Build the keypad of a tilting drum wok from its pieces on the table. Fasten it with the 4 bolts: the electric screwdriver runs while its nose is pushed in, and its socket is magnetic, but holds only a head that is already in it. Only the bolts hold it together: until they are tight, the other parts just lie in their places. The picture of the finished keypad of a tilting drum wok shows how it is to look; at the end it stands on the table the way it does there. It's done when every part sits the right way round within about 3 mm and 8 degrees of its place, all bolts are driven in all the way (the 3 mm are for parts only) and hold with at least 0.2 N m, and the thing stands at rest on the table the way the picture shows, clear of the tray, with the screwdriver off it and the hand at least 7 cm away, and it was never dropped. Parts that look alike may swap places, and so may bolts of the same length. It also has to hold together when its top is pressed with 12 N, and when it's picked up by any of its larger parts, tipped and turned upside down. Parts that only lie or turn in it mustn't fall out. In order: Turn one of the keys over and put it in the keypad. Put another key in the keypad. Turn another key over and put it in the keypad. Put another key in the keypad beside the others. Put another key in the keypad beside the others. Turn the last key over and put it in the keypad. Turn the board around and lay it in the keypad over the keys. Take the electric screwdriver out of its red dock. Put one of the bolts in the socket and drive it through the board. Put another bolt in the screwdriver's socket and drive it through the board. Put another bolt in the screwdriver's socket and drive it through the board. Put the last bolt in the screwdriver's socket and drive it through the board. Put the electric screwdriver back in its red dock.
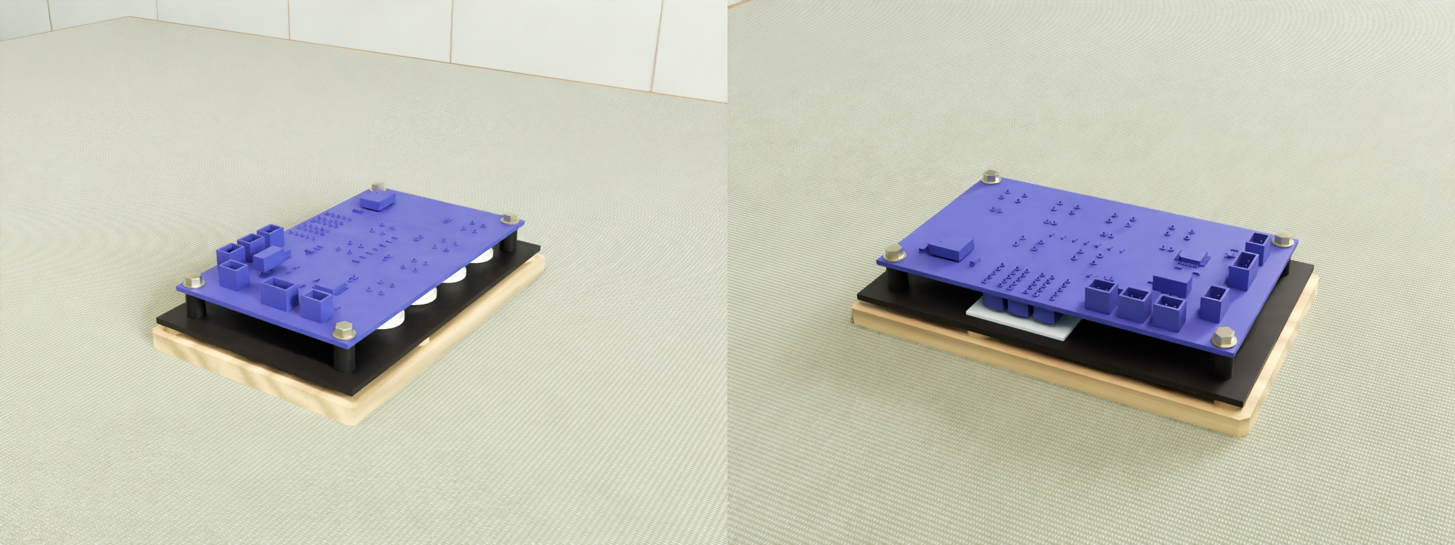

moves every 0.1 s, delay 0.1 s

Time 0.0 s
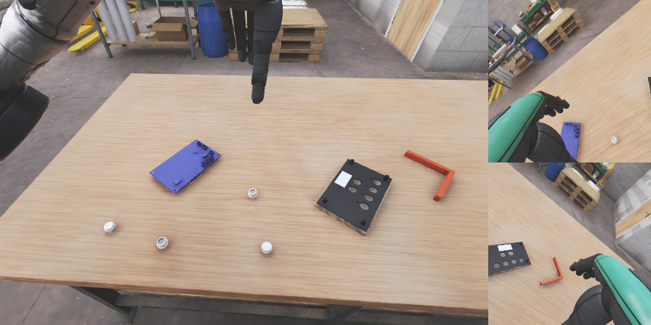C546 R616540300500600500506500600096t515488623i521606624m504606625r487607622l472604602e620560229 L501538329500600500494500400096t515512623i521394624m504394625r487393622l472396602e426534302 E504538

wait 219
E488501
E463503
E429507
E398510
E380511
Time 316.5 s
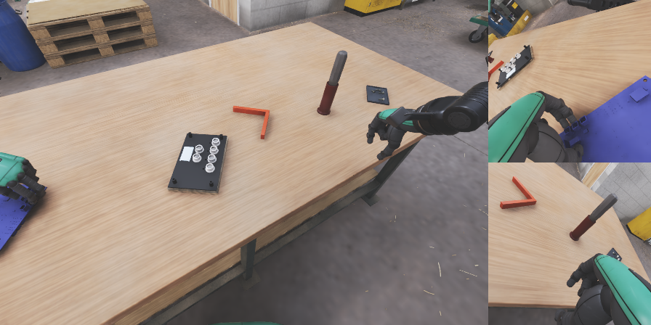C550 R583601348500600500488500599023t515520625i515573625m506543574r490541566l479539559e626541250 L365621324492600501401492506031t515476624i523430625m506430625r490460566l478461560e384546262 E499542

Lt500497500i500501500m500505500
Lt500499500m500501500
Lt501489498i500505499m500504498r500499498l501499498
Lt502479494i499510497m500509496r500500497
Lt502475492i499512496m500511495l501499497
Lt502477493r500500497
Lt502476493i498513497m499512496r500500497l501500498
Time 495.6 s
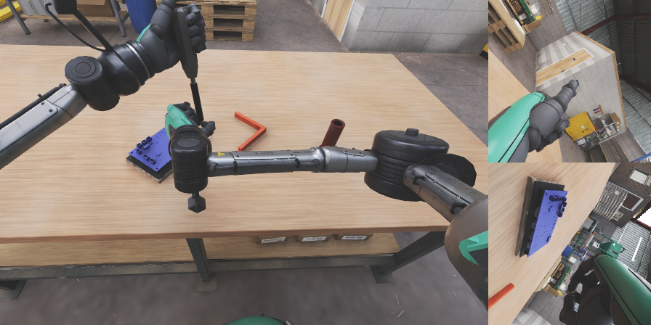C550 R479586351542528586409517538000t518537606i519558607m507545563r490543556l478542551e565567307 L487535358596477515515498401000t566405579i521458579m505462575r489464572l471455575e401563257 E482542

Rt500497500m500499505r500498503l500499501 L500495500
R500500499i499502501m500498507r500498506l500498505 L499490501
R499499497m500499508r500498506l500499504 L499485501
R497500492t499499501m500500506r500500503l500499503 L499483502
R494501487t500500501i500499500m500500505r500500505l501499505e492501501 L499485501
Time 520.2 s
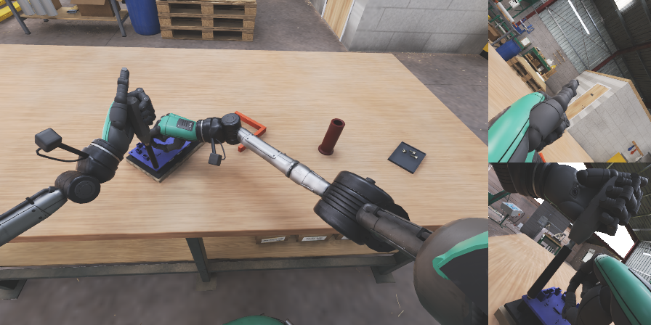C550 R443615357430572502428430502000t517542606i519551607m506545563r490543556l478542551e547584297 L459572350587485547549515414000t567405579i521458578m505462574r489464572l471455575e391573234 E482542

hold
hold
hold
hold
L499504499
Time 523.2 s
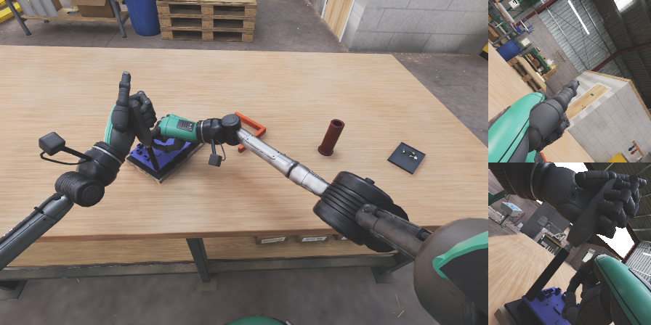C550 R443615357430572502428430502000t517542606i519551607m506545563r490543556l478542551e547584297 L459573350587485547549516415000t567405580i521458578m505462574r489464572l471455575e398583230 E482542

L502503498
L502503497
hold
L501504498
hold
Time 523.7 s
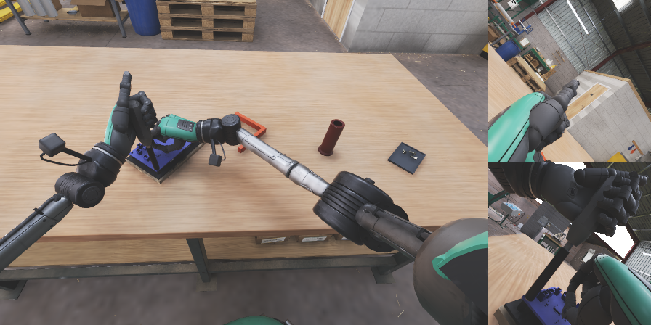C550 R443615357430572502428430502000t517542606i519551607m506545563r490543556l478542551e547584297 L460573349587485547549516414000t567405580i521458578m505462574r489464572l471455575e398583229 E482542

L501504499
hold
hold
hold
hold
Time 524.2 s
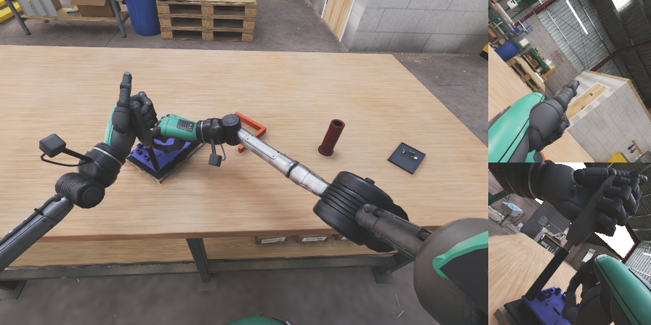C550 R443615357430572502428430502000t517542606i519551607m506545563r490543556l478542551e547584297 L460573349587486547549517414000t567405580i521458578m505462574r489464572l471455575e398583229 E482542

hold
hold
hold
L500504500
L499504501
L498504501
L498504501
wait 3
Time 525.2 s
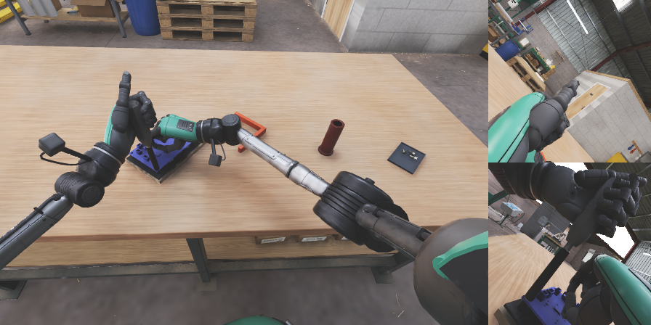C550 R443615357430572502428430502000t517542606i519551607m506545563r490543556l478542551e547584297 L459573349587485547549516414000t567405580i521458578m505462574r489464572l471455575e397583230 E482542

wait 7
L500505500
hold
hold
L499505500
hold
hold
hold
hold
hold
L500505500
hold
hold
hold
hold
hold
hold
Le503504498
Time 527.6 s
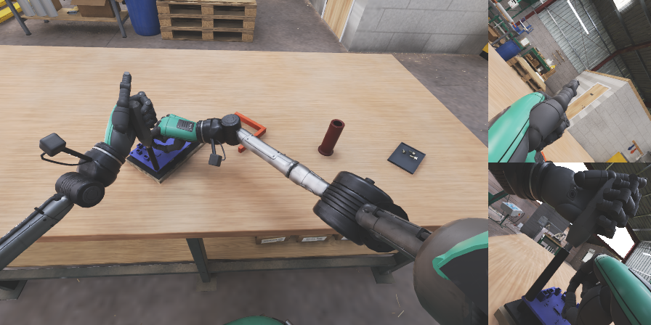C550 R443615357430572502428430502000t517542606i519551607m506545563r490543556l478542551e547584297 L459574349587485547549516414000t567405580i521458578m505462574r489464572l471455575e398583230 E482542

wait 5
L499506500
hold
L500505500
hold
hold
hold
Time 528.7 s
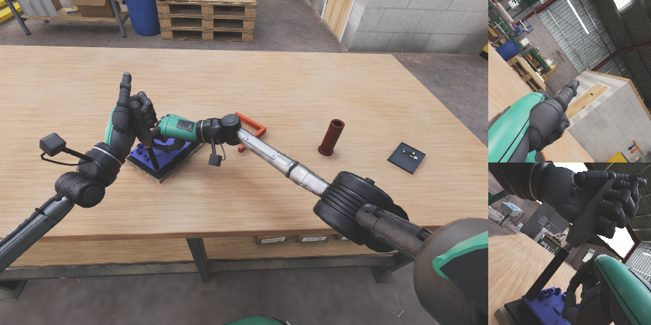C550 R443615357430572502428430502000t517542606i519551607m506545563r490543556l478542551e547584297 L459574349587485547549516414000t567405580i521458578m505462574r489464572l471455575e398584229 E482542

hold
hold
hold
hold
hold
hold
hold
hold
hold
hold
hold
hold
hold
hold
hold
hold
hold
hold
hold
hold
hold
hold
hold
hold
hold
hold
hold
hold
hold
hold
hold
hold
hold
hold
Le505506497
hold
hold
L499505500
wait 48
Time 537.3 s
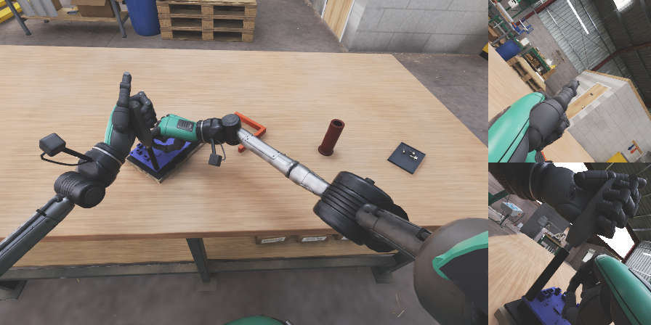C550 R443615357430572502428430502000t517542606i519551607m506545563r490543556l478542551e547584297 L459574349587485547549516414000t567405580i521458578m505462574r489464572l471455575e399585229 E482542

hold
hold
hold
hold
hold
hold
hold
hold
hold
hold
hold
hold
hold
hold
hold
hold
hold
hold
hold
hold
hold
hold
hold
hold
hold
hold
hold
hold
hold
hold
hold
hold
hold
hold
hold
hold
hold
hold
hold
hold
hold
hold
hold
hold
hold
hold
hold
hold
hold
hold
hold
hold
hold
hold
hold
hold
hold
hold
hold
hold
hold
hold
hold
hold
hold
hold
hold
hold
hold
hold
hold
hold
hold
L499506500
hold
hold
L500505500
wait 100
L499505500
L499503500
R500502500 L500501500
R501503499 L500499500
R501504498 L500498500499500499500
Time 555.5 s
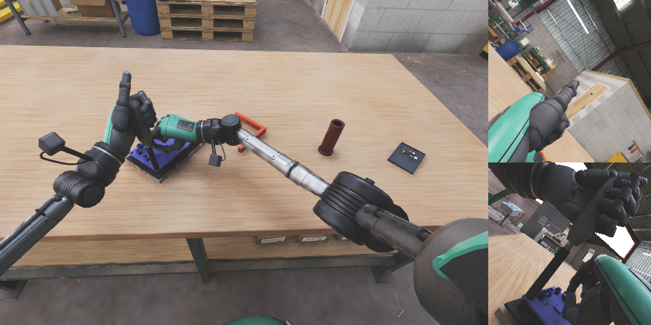C550 R443616357430572502428430502000t517542606i519551607m506545563r490543556l478542551e547584297 L459573349587486547549516414000t567405580i521458578m505462574r489464572l471455575e399585229 E482542

R501505499
R500505499
R500504499
R500502500
R501502500
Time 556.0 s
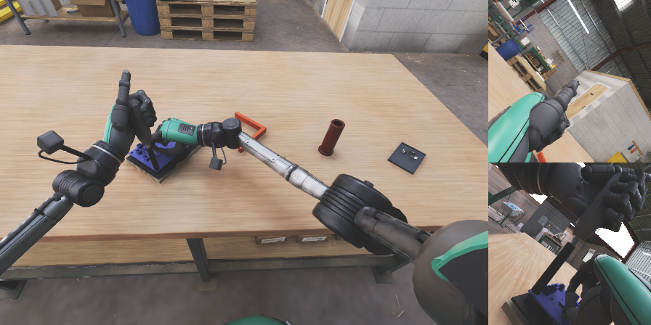C550 R443618356430572502428430502000t517542606i519551607m506545563r490543556l478542551e547584296 L459573349587485547549516414000t567405580i521458578m505462574r489464572l471455575e399585228 E482542

hold
hold
hold
hold
hold
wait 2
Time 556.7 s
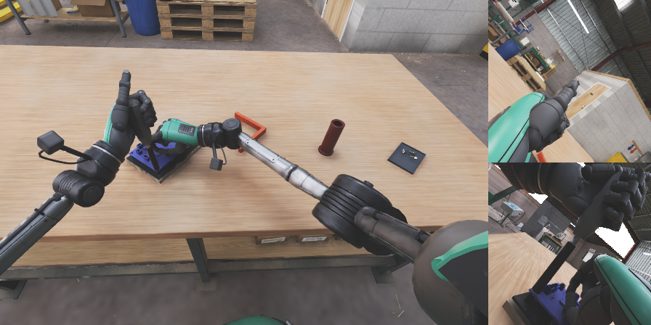C550 R443618356430572502428430502000t517542606i519552607m506545563r490543556l478542551e547584296 L459573349587485547549516414000t567405580i521458578m505462574r489464572l471455575e399585229 E482542

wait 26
L500499500
L500497500
L500494500
L500492500
L500492499i501501496
hold
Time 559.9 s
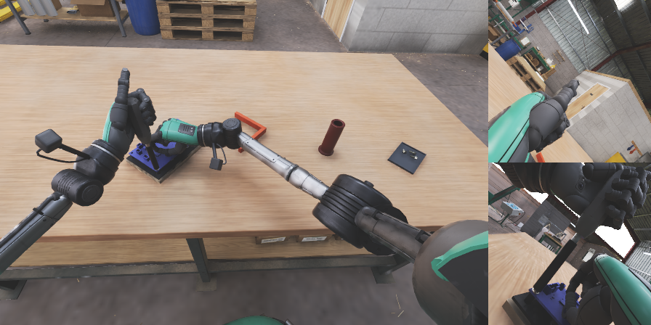C550 R443618356430572502428430502000t517542606i519552607m506545563r490543556l478542551e547584296 L459571349587485547549515414000t567405580i521458578m505462574r489464572l471455575e400585228 E482542

hold
hold
Lm501499495
hold
hold
Lm500499495
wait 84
R500500500 L500498500
R500499500 L500497500
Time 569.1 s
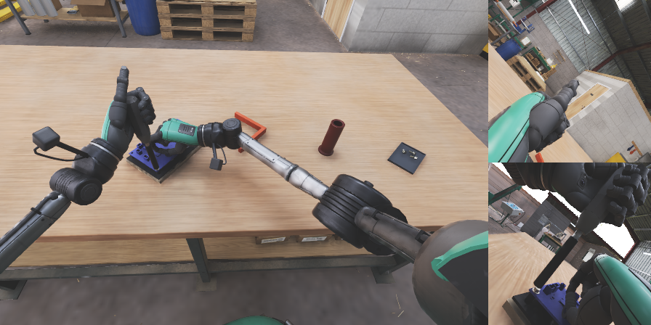C550 R443618356430572502428430502000t517542606i519552607m506545563r490543556l478542551e547584296 L459570349587485547549515414000t567405580i522458578m505463574r489464572l471456575e400586228 E482542

R502495501 L500493500
R504489502 L501487500
R508481505 L501482500
R514475509499501500500e518492508 L500481499
R523473511497504499500t503514491i503488492 L499485499
